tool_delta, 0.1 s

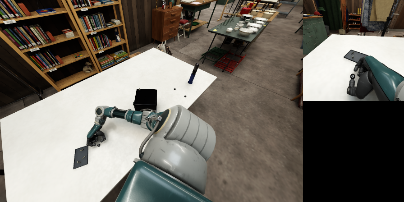R -345 697 182, 25 82 -51, -87 -5 -49, 15, tips 17 26 106, 17 68 108, 6 44 74, -10 40 66, -22 39 60. Base. Head -64 52. Camera 715, 0 79 61, 100 0 0

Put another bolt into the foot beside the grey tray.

R504500495499500501496t500504500i500495499m500500500r500500499l501500499
